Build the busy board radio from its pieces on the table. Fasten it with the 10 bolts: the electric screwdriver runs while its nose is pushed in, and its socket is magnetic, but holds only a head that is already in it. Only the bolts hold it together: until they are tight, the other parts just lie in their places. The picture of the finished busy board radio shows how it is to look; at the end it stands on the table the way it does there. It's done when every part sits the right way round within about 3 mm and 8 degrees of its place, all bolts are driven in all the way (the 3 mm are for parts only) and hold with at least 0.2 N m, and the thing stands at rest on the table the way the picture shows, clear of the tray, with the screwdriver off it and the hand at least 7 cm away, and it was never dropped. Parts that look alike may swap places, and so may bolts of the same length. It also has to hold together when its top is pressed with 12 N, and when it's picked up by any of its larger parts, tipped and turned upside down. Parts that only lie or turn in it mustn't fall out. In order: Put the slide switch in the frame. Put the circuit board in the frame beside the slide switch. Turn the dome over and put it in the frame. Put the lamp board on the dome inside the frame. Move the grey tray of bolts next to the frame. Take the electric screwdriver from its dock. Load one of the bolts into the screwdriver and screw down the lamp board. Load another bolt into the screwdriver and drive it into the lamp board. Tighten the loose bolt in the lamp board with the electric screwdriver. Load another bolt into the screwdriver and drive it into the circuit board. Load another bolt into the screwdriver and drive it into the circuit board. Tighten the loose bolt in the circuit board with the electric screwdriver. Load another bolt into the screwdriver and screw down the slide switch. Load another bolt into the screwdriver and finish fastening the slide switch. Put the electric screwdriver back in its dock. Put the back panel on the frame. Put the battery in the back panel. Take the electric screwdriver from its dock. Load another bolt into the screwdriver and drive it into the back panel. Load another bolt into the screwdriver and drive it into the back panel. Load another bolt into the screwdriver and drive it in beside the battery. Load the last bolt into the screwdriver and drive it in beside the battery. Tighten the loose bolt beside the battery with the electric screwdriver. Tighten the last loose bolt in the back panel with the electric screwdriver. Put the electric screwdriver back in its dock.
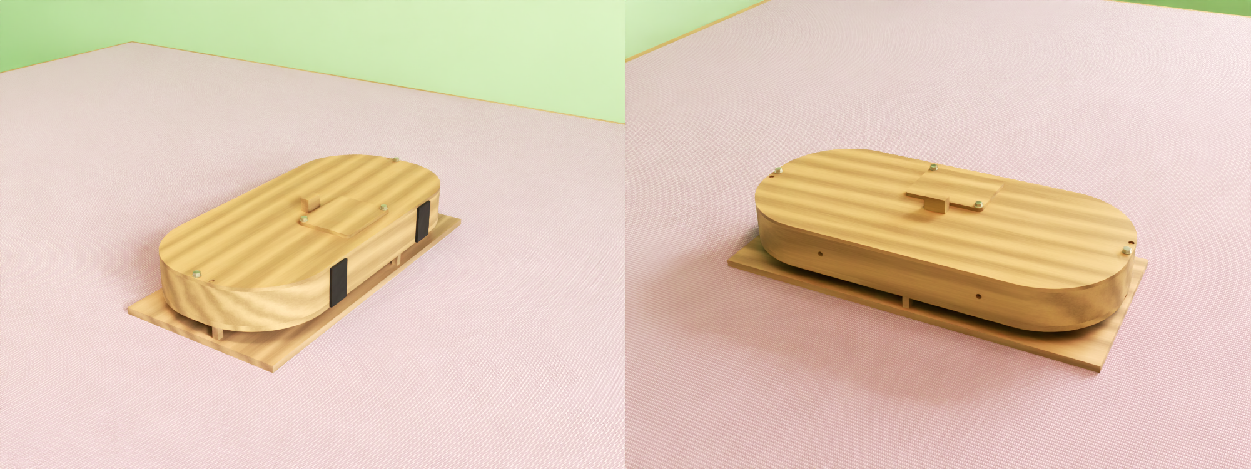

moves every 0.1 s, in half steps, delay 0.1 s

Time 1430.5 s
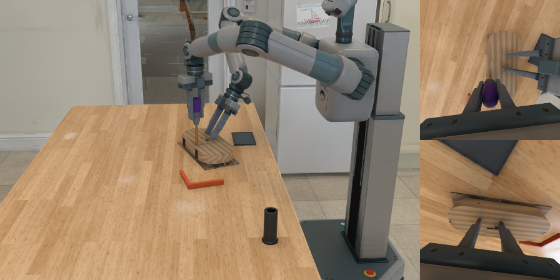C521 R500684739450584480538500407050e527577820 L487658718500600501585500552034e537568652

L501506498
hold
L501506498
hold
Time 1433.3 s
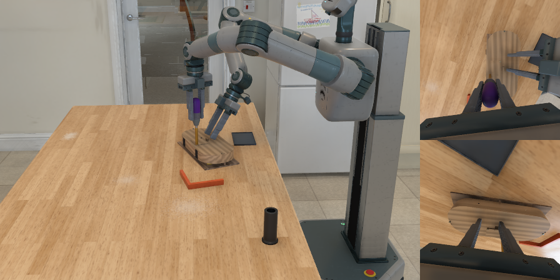C521 R500684739450584480538500407050e527577820 L487658718500600501585499552034e537568652

hold
L501504498
L501498498
L501494498
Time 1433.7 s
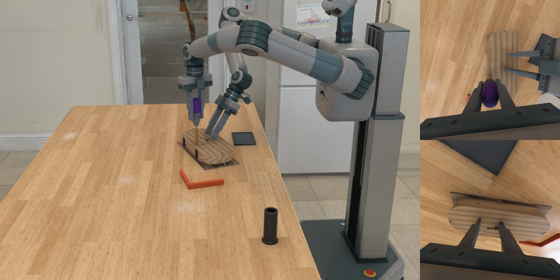C521 R500684739450584480538500407050e527577820 L487658718500600501585499553034e537568652

L501494498
hold
hold
hold
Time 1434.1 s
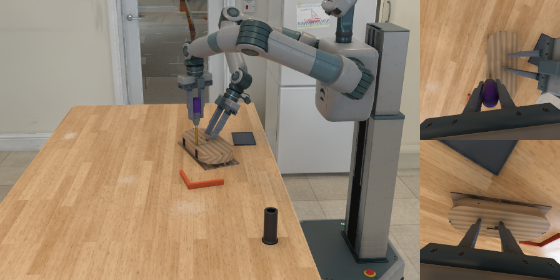C521 R500684739450584480538500407050e527577820 L487658718500600501585499552034e537568652

hold
hold
hold
hold
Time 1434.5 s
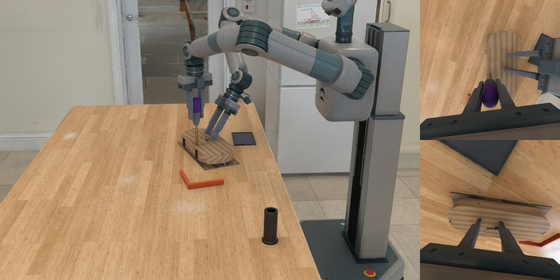C521 R500684739450584480538500407050e527577820 L487658718500600501585499552034e537567652

hold
hold
hold
hold
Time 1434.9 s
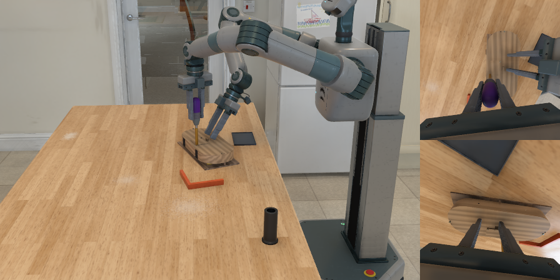C521 R500684739450584480538500407050e527577820 L487658718500600501585499552034e537567652

hold
hold
hold
hold
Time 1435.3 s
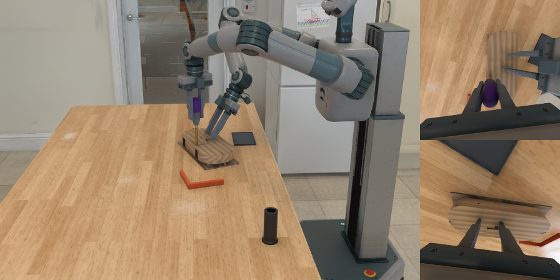C521 R500684739450584480538500407050e527577820 L487658718500600501585499552034e537567652

hold
hold
hold
hold
